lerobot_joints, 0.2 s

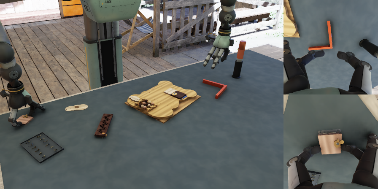R joints 57 91 -93 101 -54 -6 -33, 313 -551 3, -1 1 -100, -67 74 2, 49, tips 0 -34 131, 23 96 135, 0 33 132, -23 96 135. L joints 109 60 -126 103 -69 5 54, 494 388 136, 1 -1 -100, -24 97 -1, 30, tips 0 25 129, 23 -103 129, 0 -23 131, -23 -102 129. Torso joints 744. Base. Camera 1340 -570 644, -75 44 -50, 51 86 0
{"right_j1.pos": 56.6, "right_j2.pos": 90.8, "right_j3.pos": -93.4, "right_j4.pos": 101.5, "right_j5.pos": -54.4, "right_j6.pos": -5.8, "right_j7.pos": -33.5, "right_grip.pos": 39, "right_thumb_x.pos": 0.0, "right_thumb_y.pos": -34.0, "right_thumb_z.pos": 130.7, "right_index_x.pos": 23.0, "right_index_y.pos": 95.7, "right_index_z.pos": 134.8, "right_middle_x.pos": 0.0, "right_middle_y.pos": 33.0, "right_middle_z.pos": 131.6, "right_ring_x.pos": -23.0, "right_ring_y.pos": 95.8, "right_ring_z.pos": 135.1, "left_j1.pos": 109.1, "left_j2.pos": 60.3, "left_j3.pos": -126.2, "left_j4.pos": 102.7, "left_j5.pos": -68.6, "left_j6.pos": 4.9, "left_j7.pos": 54.2, "left_grip.pos": 24, "left_thumb_x.pos": 0.0, "left_thumb_y.pos": 25.1, "left_thumb_z.pos": 128.7, "left_index_x.pos": 23.0, "left_index_y.pos": -102.6, "left_index_z.pos": 128.8, "left_middle_x.pos": 0.0, "left_middle_y.pos": -23.0, "left_middle_z.pos": 130.9, "left_ring_x.pos": -23.0, "left_ring_y.pos": -102.5, "left_ring_z.pos": 129.0, "t1.pos": 743.8, "forward.pos": 0.0, "left.pos": 0.0, "turn_left.pos": 0.0}

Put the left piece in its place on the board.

{"right_j1.pos": 56.5, "right_j2.pos": 90.6, "right_j3.pos": -93.5, "right_j4.pos": 101.2, "right_j5.pos": -54.2, "right_j6.pos": -5.8, "right_j7.pos": -33.5, "right_grip.pos": 25, "right_thumb_x.pos": 0.0, "right_thumb_y.pos": -24.9, "right_thumb_z.pos": 127.7, "right_index_x.pos": 23.0, "right_index_y.pos": 92.7, "right_index_z.pos": 136.8, "right_middle_x.pos": 0.0, "right_middle_y.pos": 18.0, "right_middle_z.pos": 126.6, "right_ring_x.pos": -23.0, "right_ring_y.pos": 96.8, "right_ring_z.pos": 134.1, "left_j1.pos": 109.1, "left_j2.pos": 60.2, "left_j3.pos": -126.2, "left_j4.pos": 102.7, "left_j5.pos": -68.7, "left_j6.pos": 5.0, "left_j7.pos": 54.3, "left_grip.pos": 25, "left_thumb_x.pos": 0.0, "left_thumb_y.pos": 25.0, "left_thumb_z.pos": 128.8, "left_index_x.pos": 23.0, "left_index_y.pos": -102.7, "left_index_z.pos": 128.7, "left_middle_x.pos": 0.0, "left_middle_y.pos": -23.1, "left_middle_z.pos": 130.8, "left_ring_x.pos": -23.0, "left_ring_y.pos": -101.9, "left_ring_z.pos": 129.4, "t1.pos": 743.6, "forward.pos": 0.0, "left.pos": 0.0, "turn_left.pos": 0.0}
